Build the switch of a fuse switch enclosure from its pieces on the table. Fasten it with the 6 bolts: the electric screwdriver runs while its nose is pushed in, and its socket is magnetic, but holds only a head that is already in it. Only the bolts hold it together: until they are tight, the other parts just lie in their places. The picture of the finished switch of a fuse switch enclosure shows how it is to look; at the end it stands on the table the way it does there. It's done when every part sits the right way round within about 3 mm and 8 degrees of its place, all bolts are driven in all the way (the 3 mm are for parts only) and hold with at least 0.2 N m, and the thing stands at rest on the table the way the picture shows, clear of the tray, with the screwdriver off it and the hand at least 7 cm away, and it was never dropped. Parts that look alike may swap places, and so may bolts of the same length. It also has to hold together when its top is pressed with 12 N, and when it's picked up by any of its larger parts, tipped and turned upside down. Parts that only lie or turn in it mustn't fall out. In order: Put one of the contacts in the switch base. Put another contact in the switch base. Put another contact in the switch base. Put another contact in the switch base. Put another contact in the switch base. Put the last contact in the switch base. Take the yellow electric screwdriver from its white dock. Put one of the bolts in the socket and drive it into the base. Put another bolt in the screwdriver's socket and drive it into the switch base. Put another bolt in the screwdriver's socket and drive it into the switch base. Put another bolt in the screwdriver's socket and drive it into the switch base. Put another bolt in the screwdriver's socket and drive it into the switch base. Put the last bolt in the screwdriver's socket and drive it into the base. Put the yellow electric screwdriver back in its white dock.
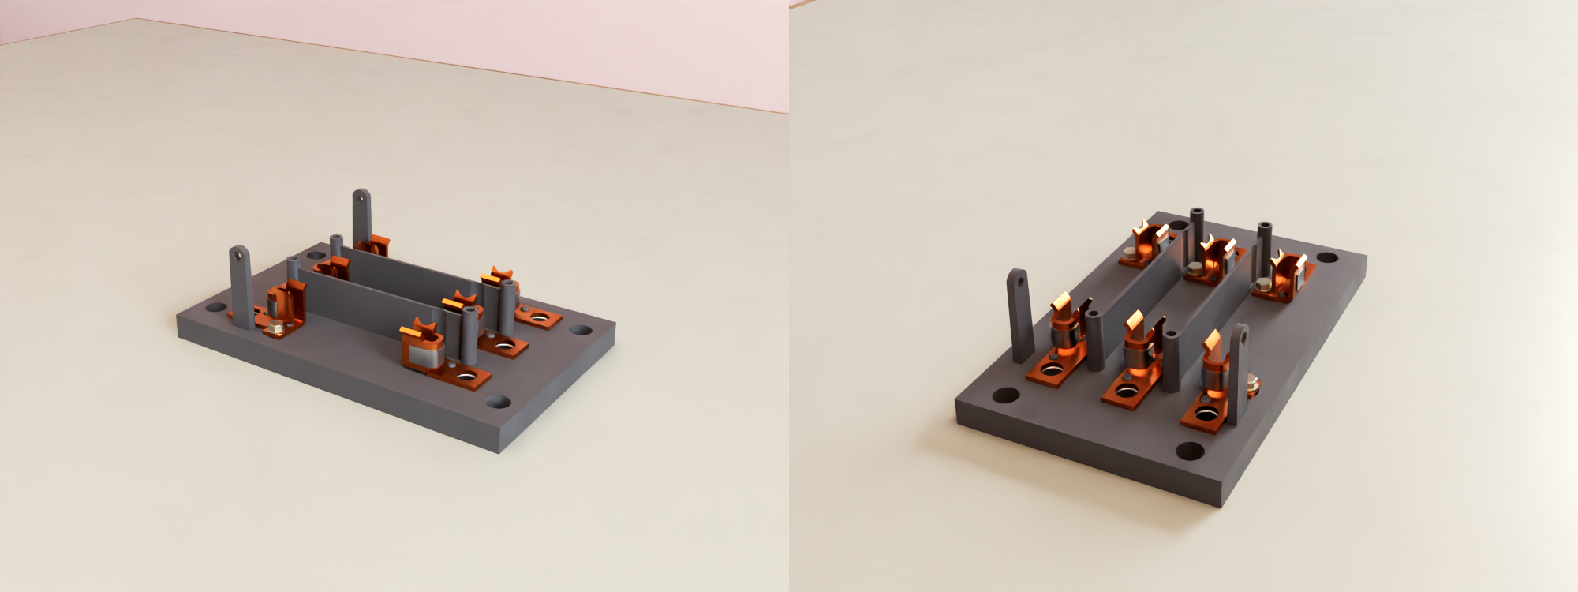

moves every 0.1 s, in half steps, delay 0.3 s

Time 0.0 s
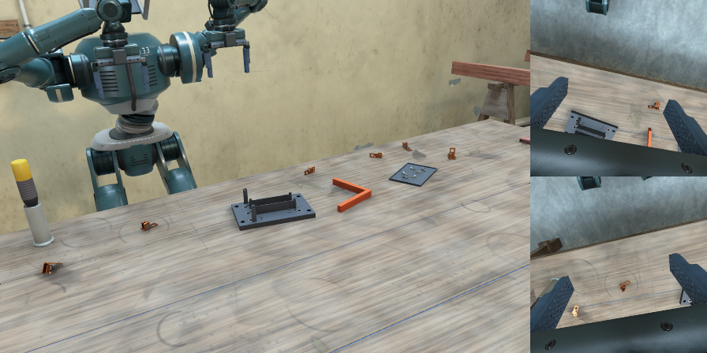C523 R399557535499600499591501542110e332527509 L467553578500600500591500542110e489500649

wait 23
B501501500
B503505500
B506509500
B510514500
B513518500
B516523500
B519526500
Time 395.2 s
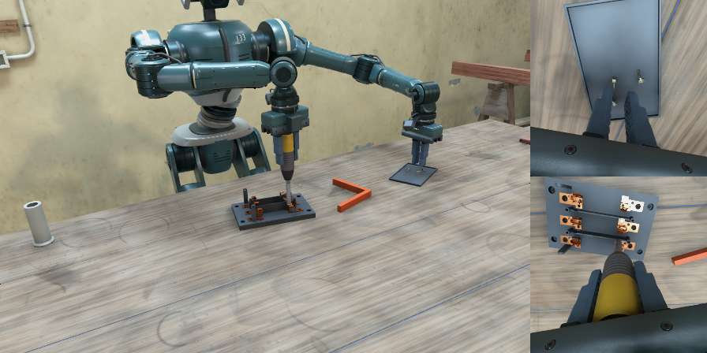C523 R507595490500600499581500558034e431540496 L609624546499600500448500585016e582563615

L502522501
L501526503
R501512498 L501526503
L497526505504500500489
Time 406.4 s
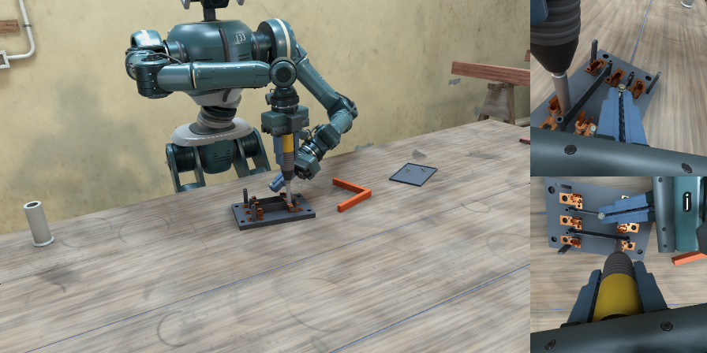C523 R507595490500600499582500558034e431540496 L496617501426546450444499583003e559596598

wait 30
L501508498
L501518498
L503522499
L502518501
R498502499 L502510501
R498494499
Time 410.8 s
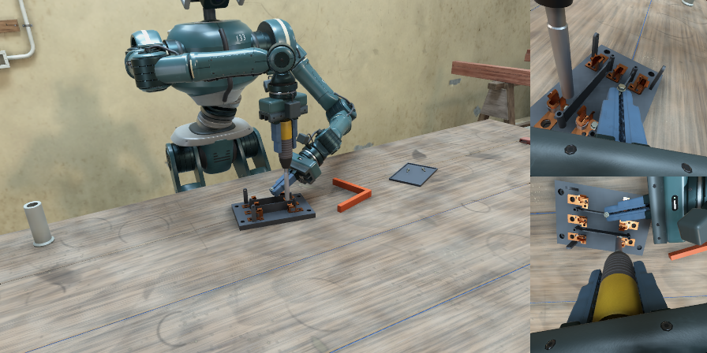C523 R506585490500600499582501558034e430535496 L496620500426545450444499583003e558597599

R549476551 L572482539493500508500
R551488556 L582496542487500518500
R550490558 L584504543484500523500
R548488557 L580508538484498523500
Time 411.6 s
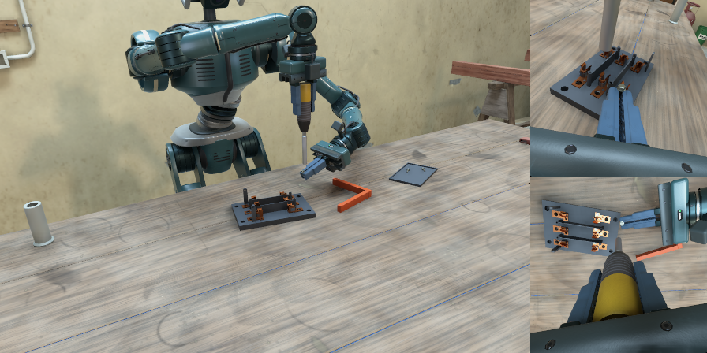C523 R521568507499600499582501558034e448525506 L522615514421527445443499582003e564594619

R503526502
R500510500
hold
hold
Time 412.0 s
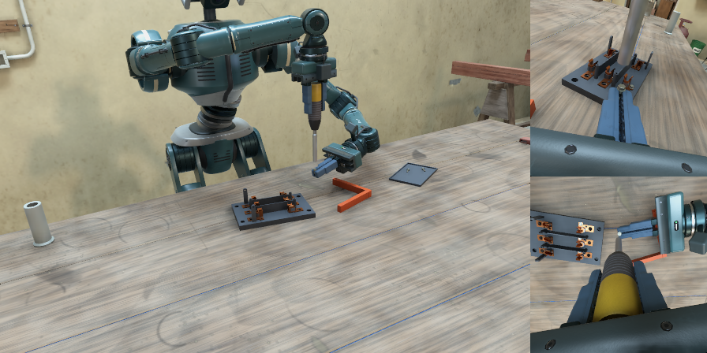C523 R527571514499600499582501558034e452527509 L526615516420522444443500582003e563595620

hold
hold
hold
hold
hold
hold
hold
hold
hold
hold
R500498500
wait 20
R498506503
R498516508
R498514508
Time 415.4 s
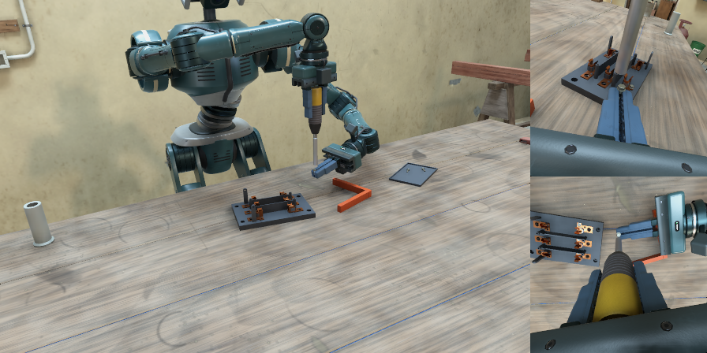C523 R527573514500600499582501558034e452528509 L526615516420522444443499582003e563595620

R500504504502500501500 L500498500
hold
hold
hold
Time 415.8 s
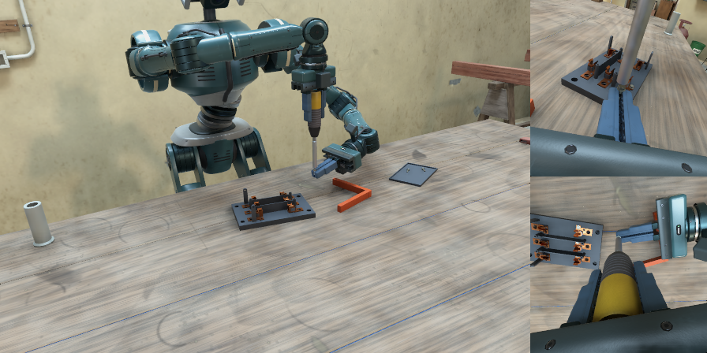C523 R527576515500600499582501558034e451529508 L526615516420522444443499582003e563595620

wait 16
R500502500
R500506500
R500510500
R497510501
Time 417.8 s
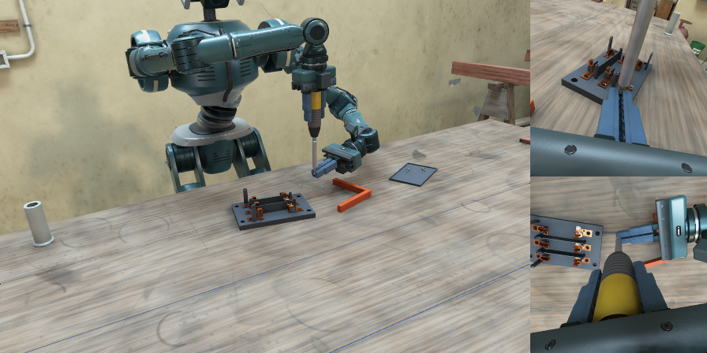C523 R527576515499600500582501558034e451529508 L526615516420522444443499582003e563595620

R496512503
R497514501
hold
hold
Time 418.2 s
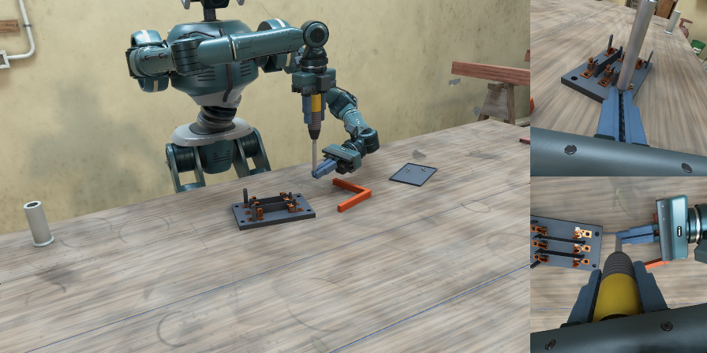C523 R526577515499600500582501558034e451530508 L526616516420522445443499582003e563595620

hold
R498502503500500500500
R499496502
R499494502
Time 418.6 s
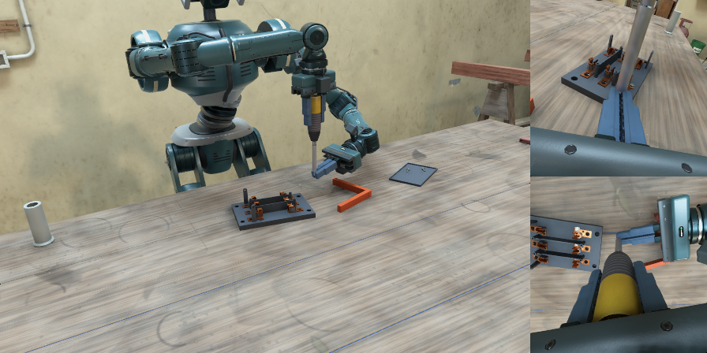C523 R526579515499600500582501558034e451531508 L526616516420522445443499582002e563595620

hold
hold
hold
hold
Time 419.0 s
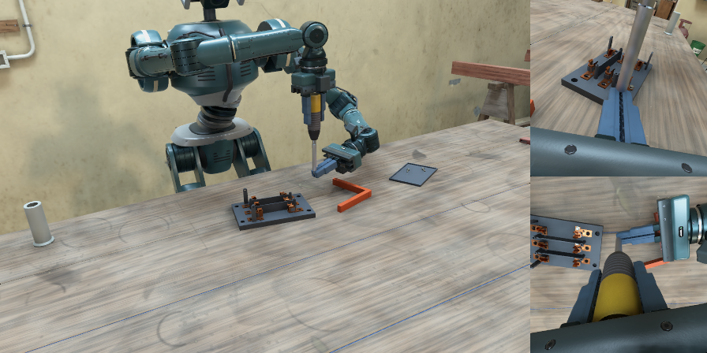C523 R526578515499600499582501558034e451530508 L526615516420522444443499582002e563595620

hold
hold
hold
hold
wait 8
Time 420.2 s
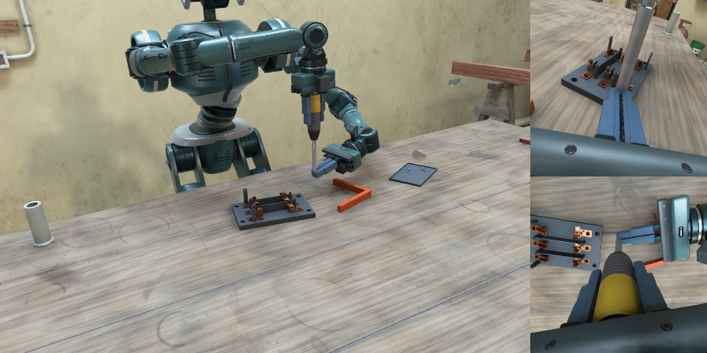C523 R526578515500600499582501558034e451530508 L526615516420522444443499582002e563595620

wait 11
L500500500500500500514
L500500500500500500511
R500498500
hold
R500496500
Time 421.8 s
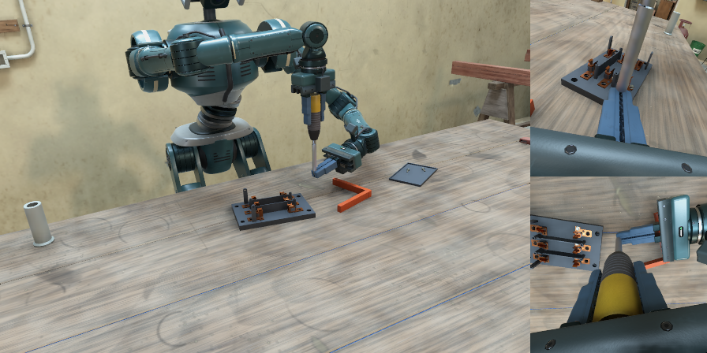C523 R526578515499600499582501558034e451530508 L526615516420522444443499582005e563595620

R502486501
R503474502
R503470502
R502472501
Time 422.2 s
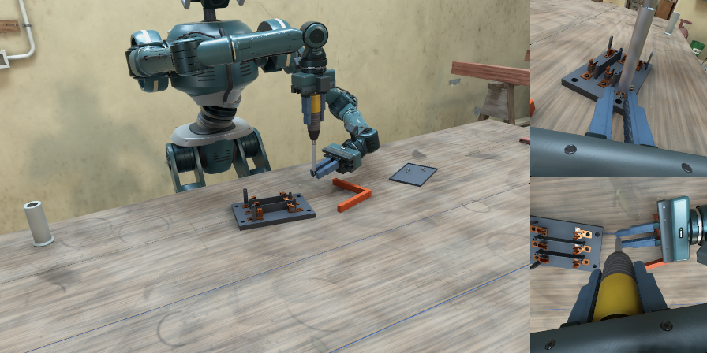C523 R526577515499600500582501558034e451530508 L526615516420522444443499582013e563595620

R500480500
hold
hold
hold
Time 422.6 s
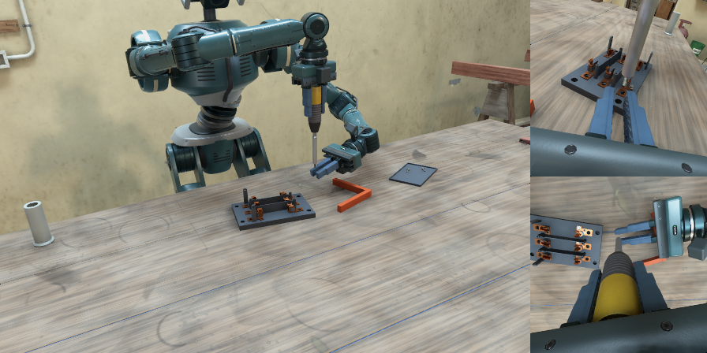C523 R527572515499600500582501558034e452528509 L526615516420522444443499582013e563595620

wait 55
R495498497 L505498503
R480498491 L522494515
R461500483 L536490525506498501500
R441502474 L544480527522494506500
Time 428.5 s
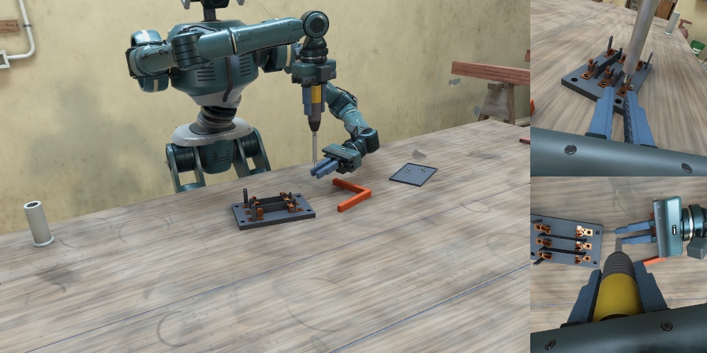C523 R527572515499600500582501558034e452527509 L526615516420522444443499582013e563595620

R425506469 L544478525541490509500
R415510468 L542486519553484512500
R412510469 L541498516560480516500
R414508465 L542504515562476517500
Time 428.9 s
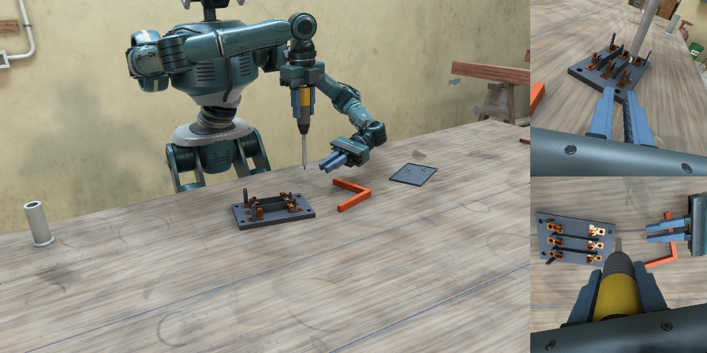C523 R517572511500600499582501558034e444528504 L534612521421526445441489580013e566591624

R418506465 L541506516561474514500
R420506466 L543506517560472511500
R429508471 L544506516559470513500
R448522478 L545506514558466512500
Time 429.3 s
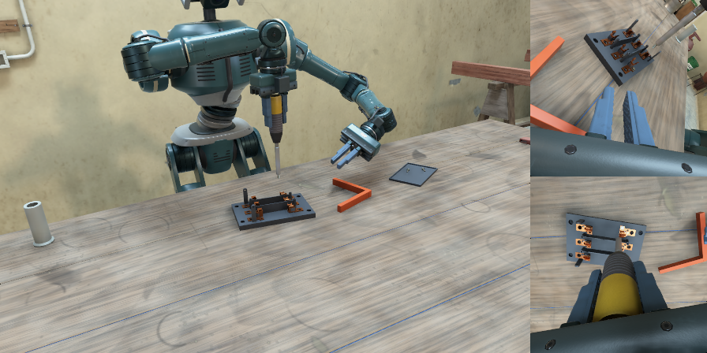C523 R499575504500600500582500558034e426530495 L543612524425542448433451556013e574581626

R468534487 L544504516558464512500
R485538494 L542504515557462509500
R495530497 L542504515555460508500
R500516500 L543502513552456506500
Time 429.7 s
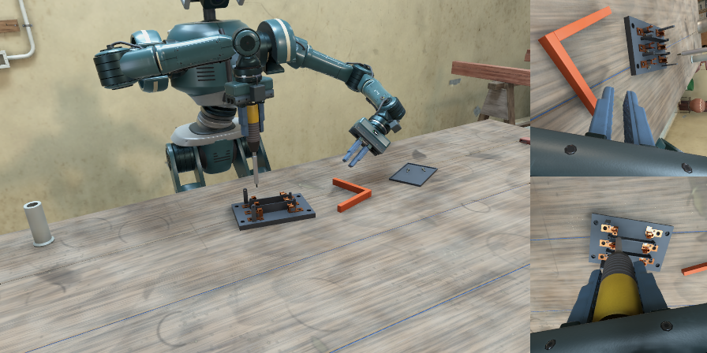C523 R485579498500600500582501558034e411533492 L552613527433557453431429513013e578572626

L545502514551454508500
L544502516549452507500
L543504517548452504500
L545504518546450503500
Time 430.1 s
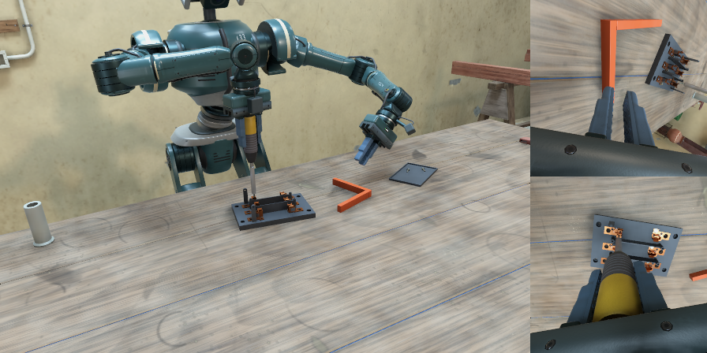C523 R484585498499600500582501558034e409536492 L561613530442571460439430464013e581566626

L546504519543448501500
L546502519542446499500
R500498500 L546502519540444498500
L546502517538444498500
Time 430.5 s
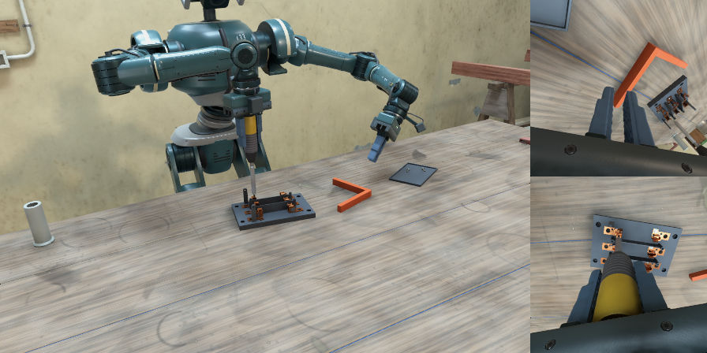C523 R484584498499600500582501558034e409536492 L571614534453582467462448423013e582562625

L545504518536442497500
L543502517533440494500
L542502519532440493500
L545502518530440492500
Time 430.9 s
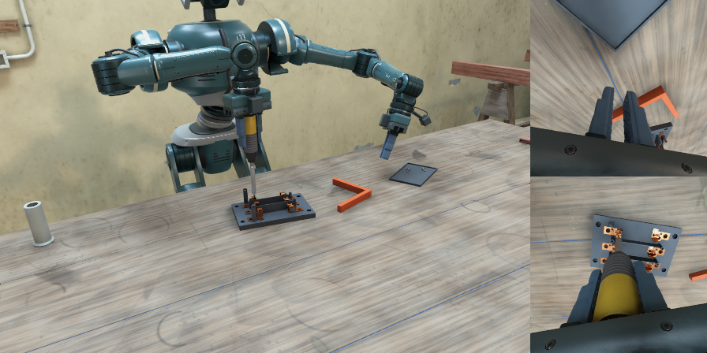C523 R484584498499600500582501558034e409536492 L581614537466591476499474403013e583559624

L547502518526438490500
L547502518524438486500
L546504517522438485500
L541512514520438486500
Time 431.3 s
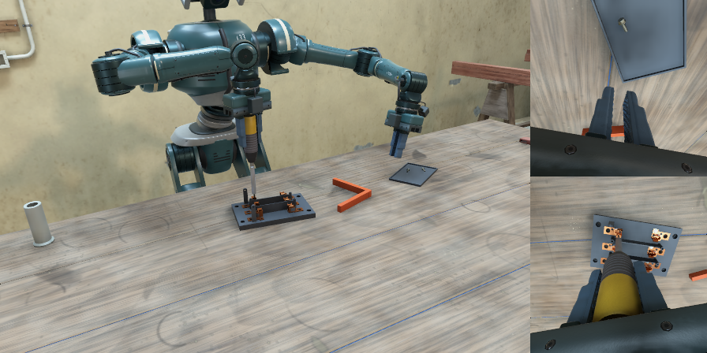C523 R484585498499600500582501558034e409536492 L590615541480597486541495409013e584558622

L533524511515444486500
L516534509511460488500
L504536505507474492500
L499522502502488497500
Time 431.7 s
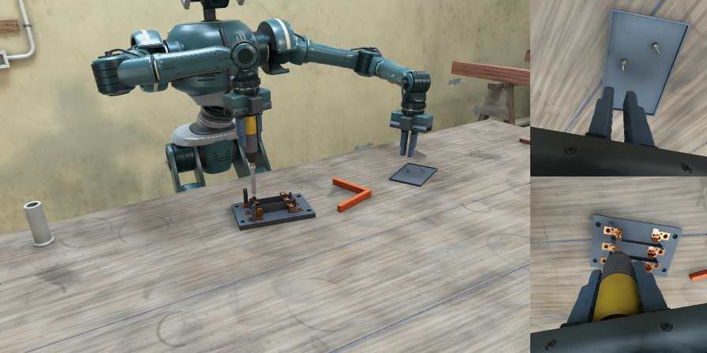C523 R484585498499600500582501558034e409536492 L599616544494600496577502436013e584558620

hold
L500500500500500500500
hold
hold
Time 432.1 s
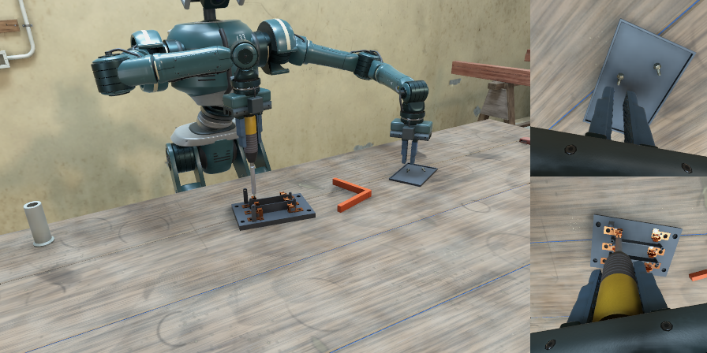C523 R484585498499600500582501558034e409536492 L600622545500600500587500450013e583560618

hold
hold
hold
hold
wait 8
